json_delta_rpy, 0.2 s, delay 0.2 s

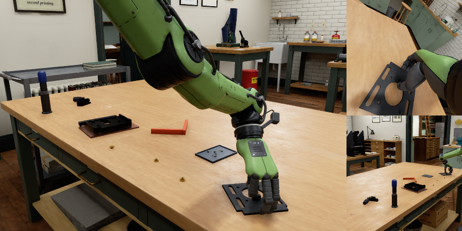R 352 -464 16, 1 2 -100, -88 -48 -2, 44, tips 15 19 125, 24 77 125, 7 78 125, -10 41 63. Base. Camera -249 -493 389, 89 35 -29, 36 -93 -1

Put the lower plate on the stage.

{"arm": {"grip": 0.27, "thumb": {"thumb_x": 0.8, "thumb_y": 8.9, "thumb_z": -2.1}, "index": {"index_x": -0.6, "index_y": -3.2, "index_z": -0.2}, "middle": {"middle_x": -1.1, "middle_y": -4.7, "middle_z": -0.9}, "ring": {"ring_x": 0.0, "ring_y": 1.0, "ring_z": -1.1}}}
